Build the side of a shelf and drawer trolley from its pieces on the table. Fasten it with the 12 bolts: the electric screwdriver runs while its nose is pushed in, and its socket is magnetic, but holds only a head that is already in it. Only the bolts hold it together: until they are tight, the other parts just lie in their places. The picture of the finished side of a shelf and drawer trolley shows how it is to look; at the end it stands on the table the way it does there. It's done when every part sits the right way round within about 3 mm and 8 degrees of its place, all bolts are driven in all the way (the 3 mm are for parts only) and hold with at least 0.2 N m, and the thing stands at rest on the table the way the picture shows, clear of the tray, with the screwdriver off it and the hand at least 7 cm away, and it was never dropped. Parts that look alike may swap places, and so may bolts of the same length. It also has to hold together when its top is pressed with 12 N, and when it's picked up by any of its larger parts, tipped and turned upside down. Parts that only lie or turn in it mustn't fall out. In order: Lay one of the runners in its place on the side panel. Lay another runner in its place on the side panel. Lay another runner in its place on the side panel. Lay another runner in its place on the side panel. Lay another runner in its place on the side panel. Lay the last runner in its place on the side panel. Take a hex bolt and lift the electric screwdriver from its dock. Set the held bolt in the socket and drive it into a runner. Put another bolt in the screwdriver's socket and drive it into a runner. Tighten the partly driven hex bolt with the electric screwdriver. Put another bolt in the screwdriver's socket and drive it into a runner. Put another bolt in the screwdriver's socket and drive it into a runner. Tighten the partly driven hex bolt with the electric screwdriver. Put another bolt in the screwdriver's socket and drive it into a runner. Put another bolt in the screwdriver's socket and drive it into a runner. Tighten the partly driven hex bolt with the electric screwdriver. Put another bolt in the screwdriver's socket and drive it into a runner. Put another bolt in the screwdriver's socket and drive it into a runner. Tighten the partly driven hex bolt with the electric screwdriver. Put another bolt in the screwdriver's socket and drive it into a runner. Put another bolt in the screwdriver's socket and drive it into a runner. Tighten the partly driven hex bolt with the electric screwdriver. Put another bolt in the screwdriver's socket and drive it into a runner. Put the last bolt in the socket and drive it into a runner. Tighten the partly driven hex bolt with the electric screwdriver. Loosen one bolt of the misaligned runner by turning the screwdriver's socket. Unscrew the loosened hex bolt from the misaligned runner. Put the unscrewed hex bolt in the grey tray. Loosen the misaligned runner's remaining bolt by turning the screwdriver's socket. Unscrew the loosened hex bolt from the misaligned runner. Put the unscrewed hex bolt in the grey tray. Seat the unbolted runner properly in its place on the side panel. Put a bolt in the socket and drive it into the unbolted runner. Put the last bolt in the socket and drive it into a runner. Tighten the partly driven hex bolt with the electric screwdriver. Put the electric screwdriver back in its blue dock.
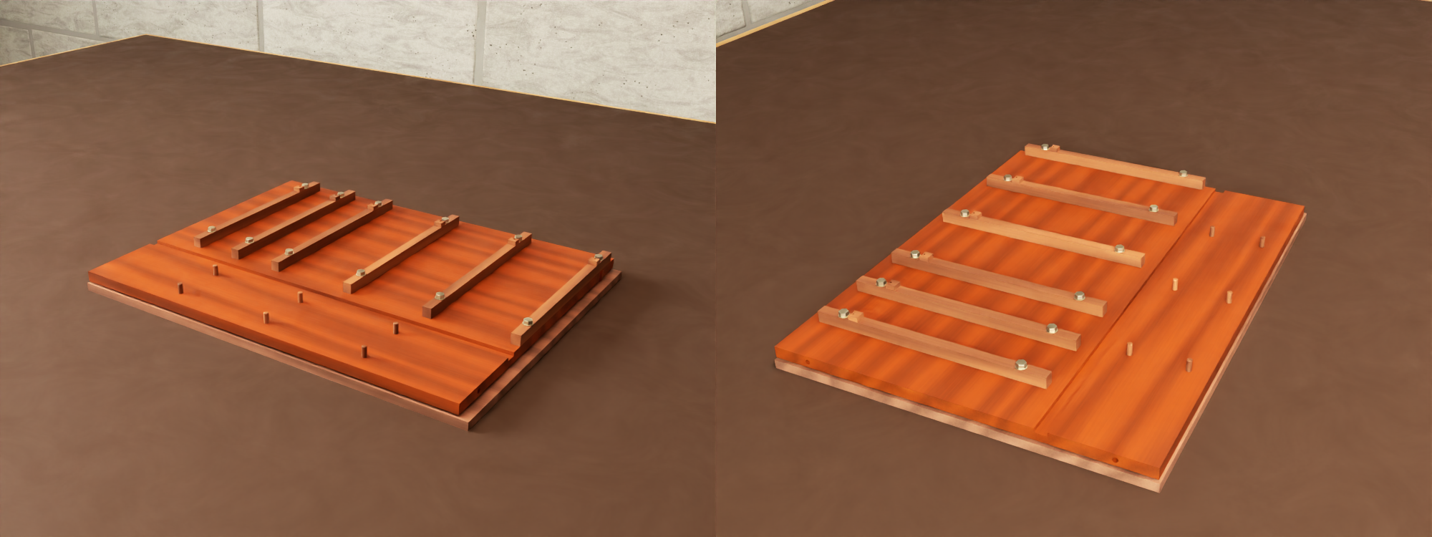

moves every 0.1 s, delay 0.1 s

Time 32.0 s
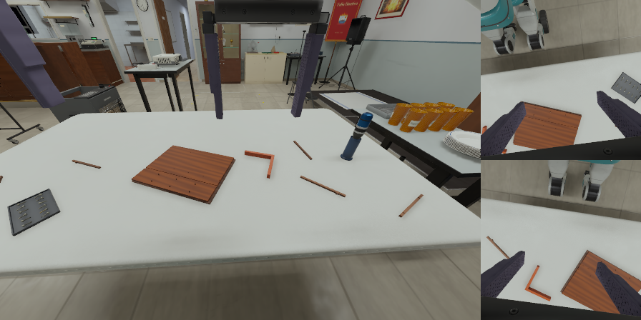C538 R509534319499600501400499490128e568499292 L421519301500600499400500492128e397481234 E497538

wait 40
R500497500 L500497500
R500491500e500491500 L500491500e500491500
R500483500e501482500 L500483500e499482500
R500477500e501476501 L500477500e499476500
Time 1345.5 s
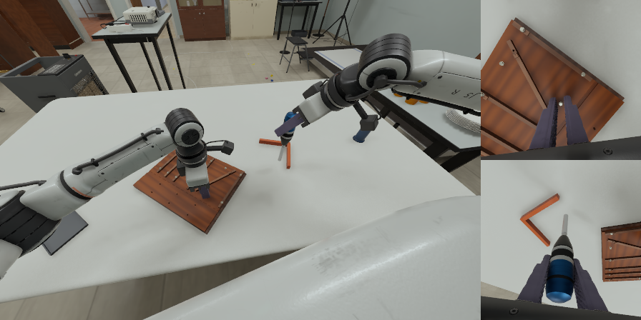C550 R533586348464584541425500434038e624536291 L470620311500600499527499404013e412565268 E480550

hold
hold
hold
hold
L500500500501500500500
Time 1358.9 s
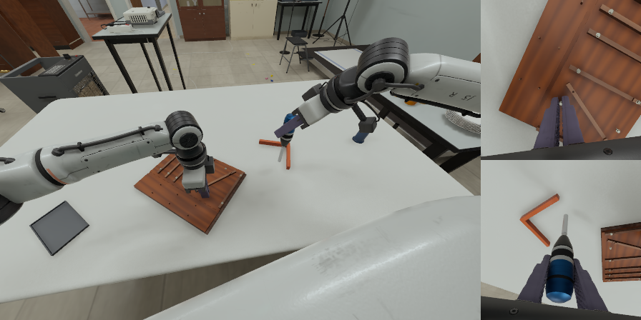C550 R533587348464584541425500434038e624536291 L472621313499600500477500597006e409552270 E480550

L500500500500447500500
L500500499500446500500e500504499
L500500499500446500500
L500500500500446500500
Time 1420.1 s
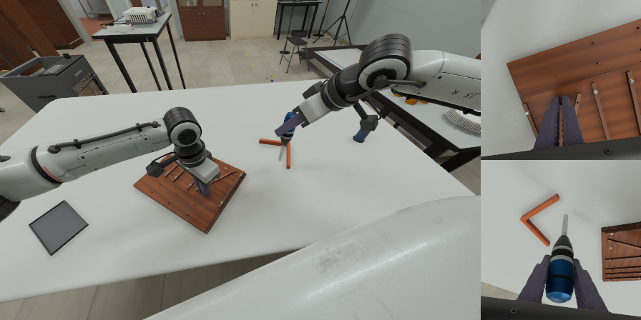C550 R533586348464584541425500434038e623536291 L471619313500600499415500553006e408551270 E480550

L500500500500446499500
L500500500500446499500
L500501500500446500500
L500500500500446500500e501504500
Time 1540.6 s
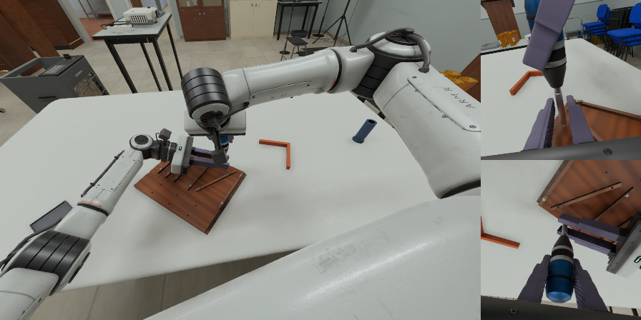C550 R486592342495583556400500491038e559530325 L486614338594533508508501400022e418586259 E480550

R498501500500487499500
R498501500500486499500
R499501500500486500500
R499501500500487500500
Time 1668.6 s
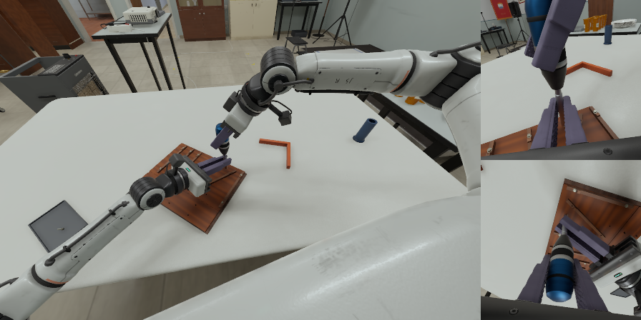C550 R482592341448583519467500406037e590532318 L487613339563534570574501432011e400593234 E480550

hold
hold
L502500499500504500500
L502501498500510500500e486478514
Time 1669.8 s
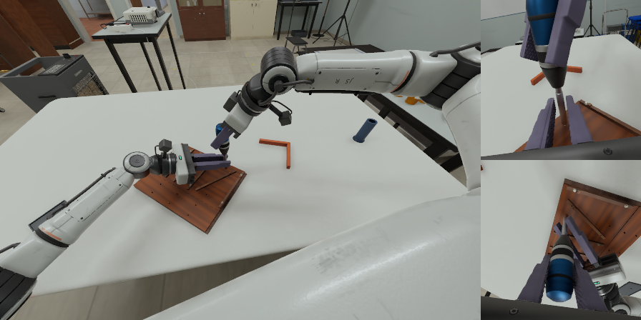C550 R482592341448583519467500406037e590532318 L486613338587534535537501407020e402586246 E480550

L501501497500517500500
L501500498500516500500
L501500498500514501500
L500500499500508501500
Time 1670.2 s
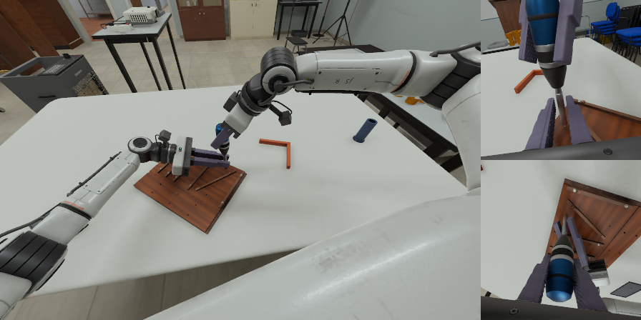C550 R482592341448583519467500406037e590532318 L486613338594533511512501401020e411581258 E480550

hold
hold
L500500500500500500480
hold
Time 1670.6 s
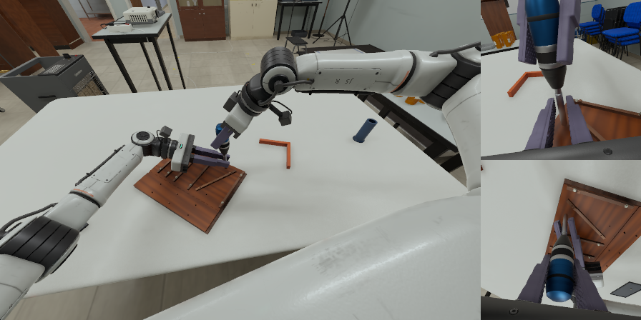C550 R482592341448583519467500406037e590532318 L486613338594533504504501400020e415579262 E480550

hold
hold
hold
hold
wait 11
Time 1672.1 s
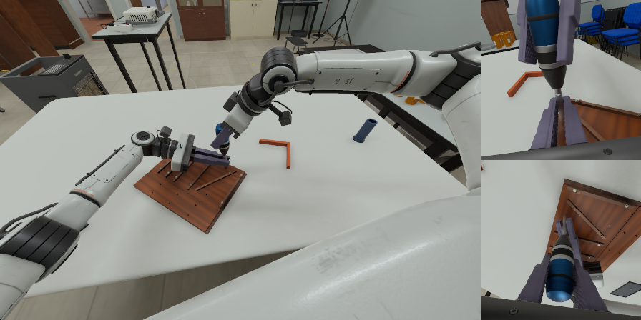C550 R482592341448583519467500406037e590532318 L486613338594533504504501400011e415579262 E480550

hold
hold
hold
hold
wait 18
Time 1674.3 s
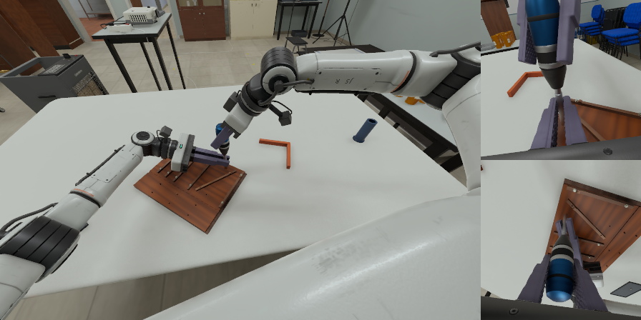C550 R482592341448583519467500406037e590532318 L486613338594533504504501400011e415579262 E480550

hold
hold
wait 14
L500501501500496500500
L500501502500491500500
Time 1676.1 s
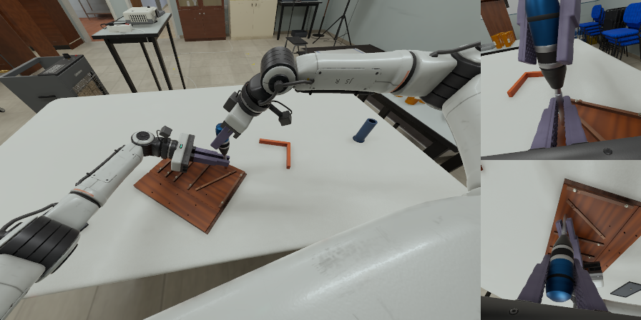C550 R482592341448583519467500406037e590532318 L486613338594533505505501400011e415579262 E480550

L500501502500487500500
L499501502500487500500
L499501502500487500500
L499500502500487500500
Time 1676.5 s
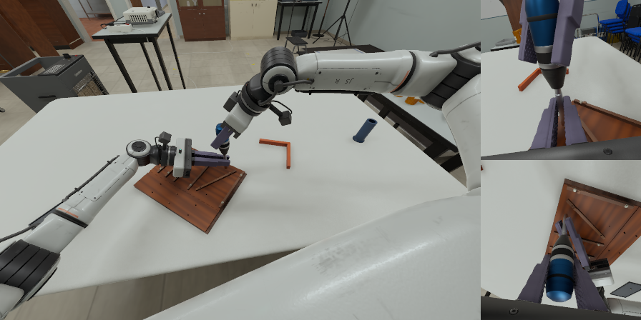C550 R482592341448583519467500406037e590533319 L487613338592534522523501403011e408584254 E480550

L499500502500487500500
L499500502500487500500
L499500502500487500500e486500487
L499500502500487500500
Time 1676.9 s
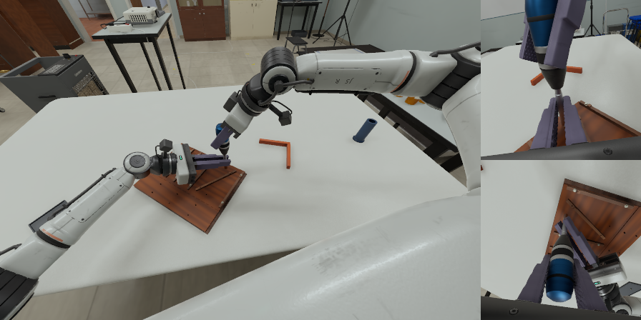C550 R482592341448583519467500406037e590532319 L487613338585534541543501410011e401586245 E480550

L499501502500488500500
L499501502500488500500
L498501502500488500500
L499501502500488500500
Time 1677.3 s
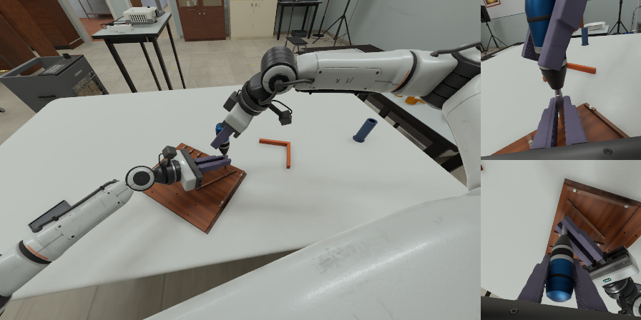C550 R482592341448583519467500406037e590532319 L487612339575534556559501420011e396584241 E480550

L499501501500491500500
L499501501
hold
hold
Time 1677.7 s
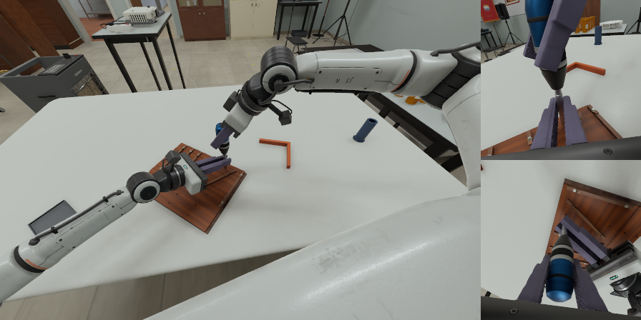C550 R482592341448583519467500406037e590532319 L487612339569534564567501426011e394583239 E480550

hold
hold
hold
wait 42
L499501501500499500515
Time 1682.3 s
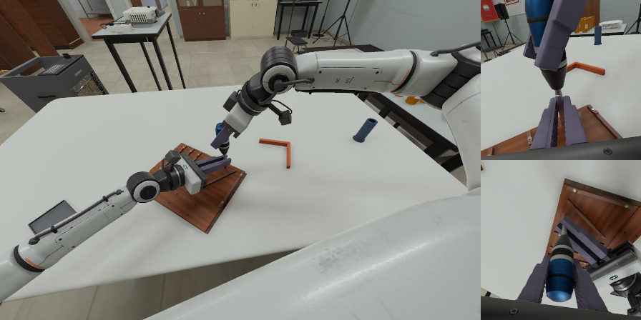C550 R482592341448583519467500406037e590532319 L487612339569534564567501426011e394583240 E480550

hold
L500501500500500500500
hold
L500500500
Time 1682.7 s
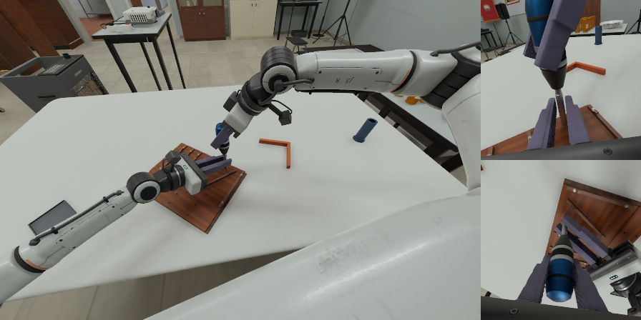C550 R482592341448583519467500406037e590532318 L487613339569534564567501426025e394584239 E480550

hold
L500499500
L496497497e499502494
L491494492e496505487
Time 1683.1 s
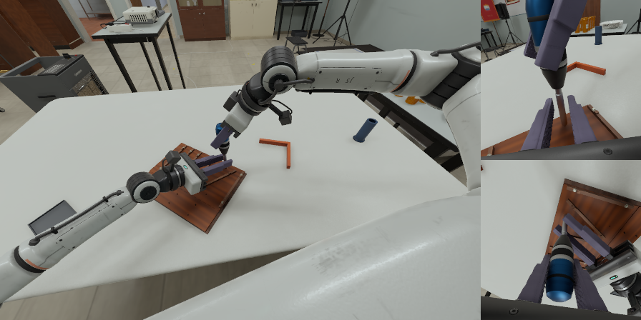C550 R482592341448583519467500406037e590532318 L486612339569534564567501426026e394584239 E480550

L486491487
L482488485
L484488486
L489492489
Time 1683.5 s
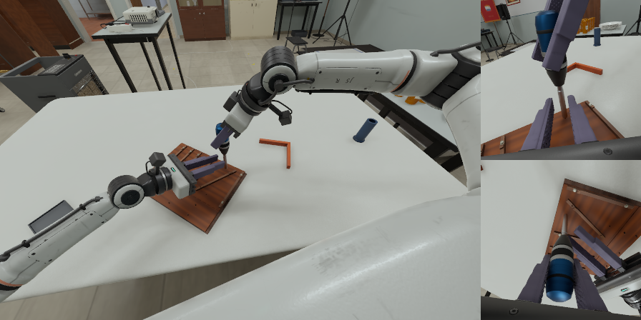C550 R482592341448583519467500406037e590532318 L480608333569534564568501426026e390583233 E480550

L494496494
hold
hold
hold
hold
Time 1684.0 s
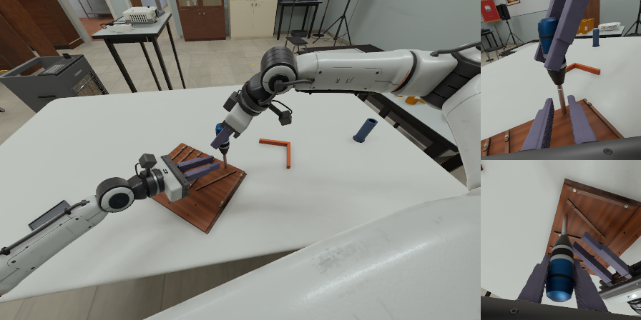C550 R482592341448583519467500406037e590532318 L477606331569534564567501426026e387581229 E480550

hold
hold
hold
hold
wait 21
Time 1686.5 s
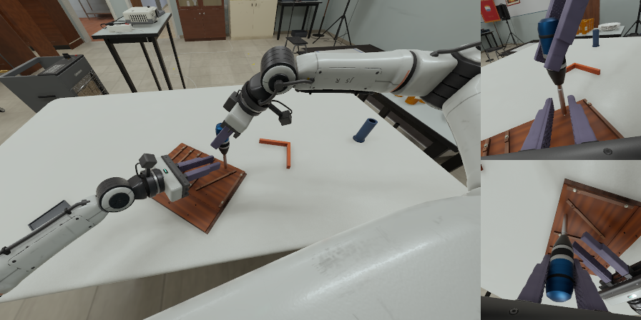C550 R482592341448583519467500406037e590532318 L477606331569534564567501426026e387581229 E480550

hold
hold
hold
hold
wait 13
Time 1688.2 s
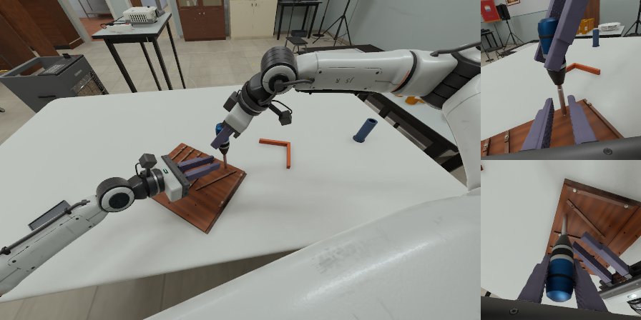C550 R482592341448583519467500406037e590532318 L477606331569534564567501426026e387581229 E480550

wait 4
R501500499500500501500
R505500498502500504500 L501500500501501503500
R509500496504500508500 L501500500502502506500
R512500494506500512500 L502501501502504510500
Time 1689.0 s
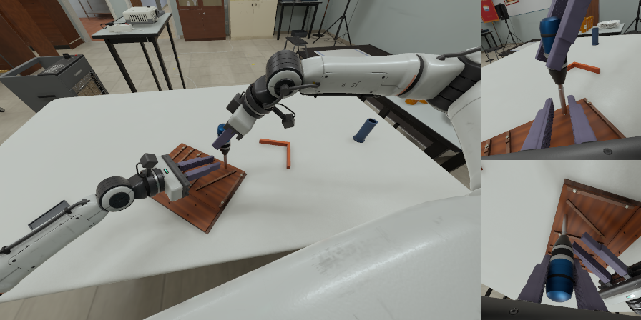C550 R484592340444580521467501406037e593533317 L478606331569535563567504426026e387581230 E480550

R513501493507500513500 L502502502502505513503
R512501493507500513500 L502502503503506516500
R512502494506499512500 L503503503503507517500
R511501494505499511500 L503502503503508517500
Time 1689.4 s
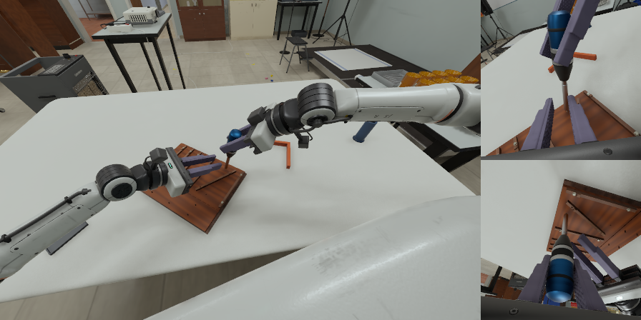C550 R489592337429565529465504406037e608539308 L478607332565547559558520421026e388578235 E480550

R509500495504499509500 L502502502503508516503
R504494496502500505500 L502503502502508516503
R502489499 L502503502502509516497
R511489504498503497500 L503502501502510516500e506481521
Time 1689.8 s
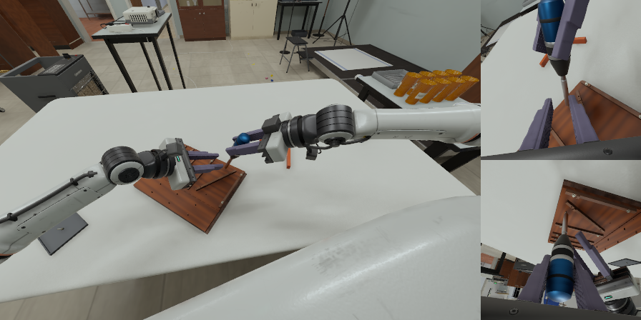C550 R492591335422555531466504406037e617542299 L479608333559561553540536416029e389573243 E480550

R523492508496508495500 L502501501502510516493
R531495511494511494500 L502502502501511515500
R536497514493512493500 L503502502500511515500
R539496516493513492500 L502501502501511515500
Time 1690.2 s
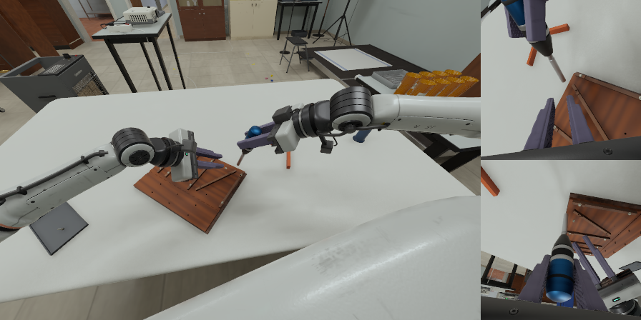C550 R504588339432564536454501411037e620540295 L480608334551573546516544412022e393566252 E480550

R540496514493514492500 L502501502501512514500
R540496514493514492500 L502501502500512514500
R539496514494513491500 L502502502499512514503
R537496512494512492500 L502502502499513513500
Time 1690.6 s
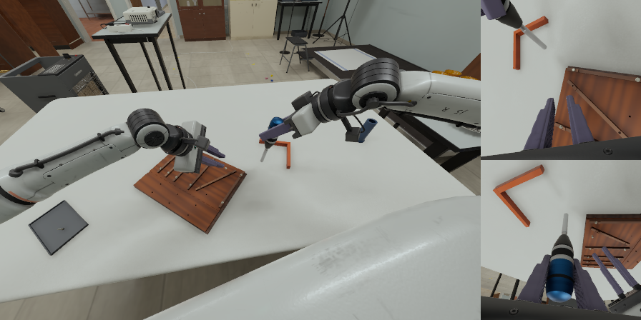C550 R522587346449575541437499422037e624538290 L481608335541583537489545411022e398559261 E480550

R534496510494511493500 L501501501498514513497
R526497507495509495500 L501500501498514512500
R517498505497506496500 L501500501498513512500
R508499503499503498500 L501501501498513512500
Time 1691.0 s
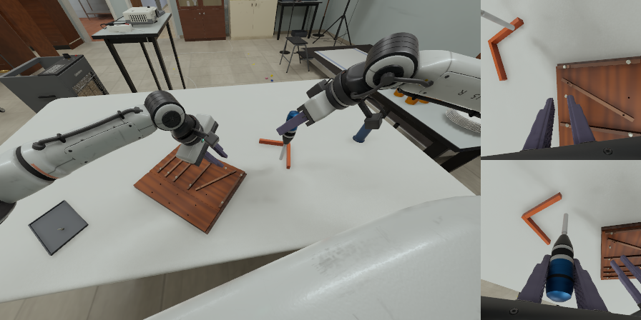C550 R535585349462583541426500433037e625537289 L481609336531591527463537415018e406553268 E480550

L502501501497514511500
L502500501497515511500
L501500501496515511500
L501500501496515510500
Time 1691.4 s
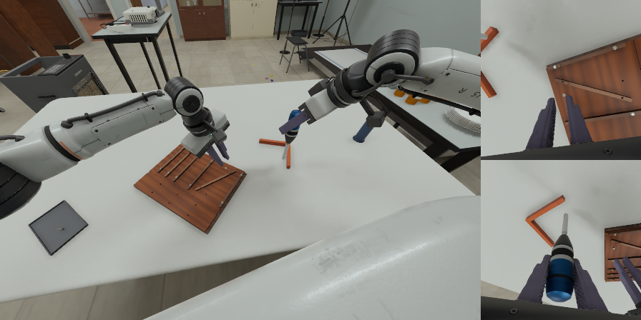C550 R536585350464584541425500434037e625537289 L482609337519597516439525425019e415548274 E480550

L502500502496515510503
L502500502495515510500
L502501502495514509500
L501508501495512507495
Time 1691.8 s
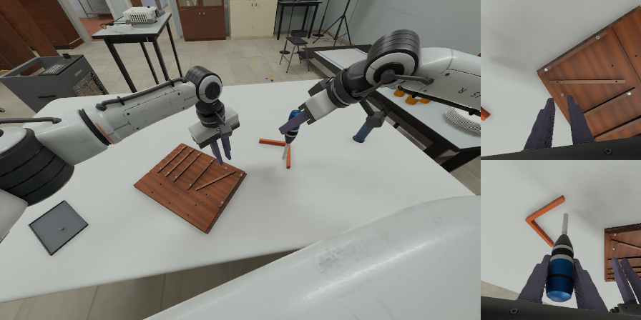C550 R536585350464584541425500434037e625537289 L483608339507600505420509440022e428544279 E480550

L500514500496509505500
L500517500498505503500e511503501
Re500498500 L500516501500502501500
L500509501
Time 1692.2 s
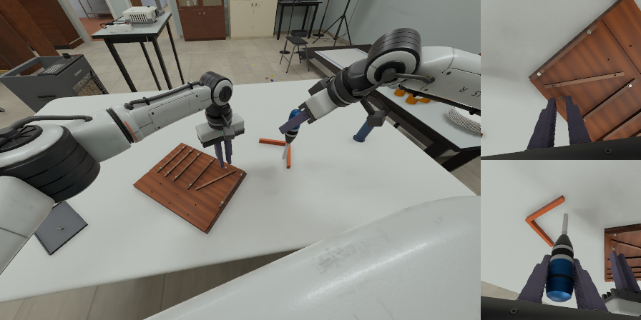C550 R536585350464584541425500434037e625537289 L484614339501600499414500450017e437544281 E480550

L500503500
hold
L500500500
hold
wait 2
